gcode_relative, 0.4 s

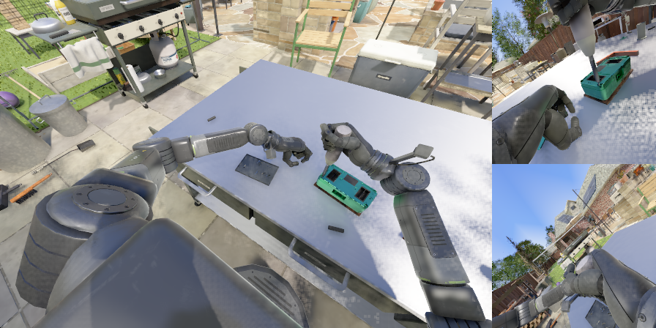R 465 109 249, -50 86 -1, 84 50 21, 0, tips 36 64 103, 19 35 73, 5 33 73, -9 28 70, -21 27 69. L 533 138 36, 8 -41 -91, -73 60 -33, 1, tips 18 -35 106, 18 -59 108, 6 -43 74, -10 -40 66, -21 -39 59. Base. Head 36 50. Camera 86 47 588, 48 38 -79, 58 -81 -4

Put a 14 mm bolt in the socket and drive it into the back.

T1 G91 G1 X-0.4 Y0.1 Z0.2
T2 G91 G1 X-0.5 Y-0.2 Z0.3 A0.0 B0.0 C0.0 S1.0
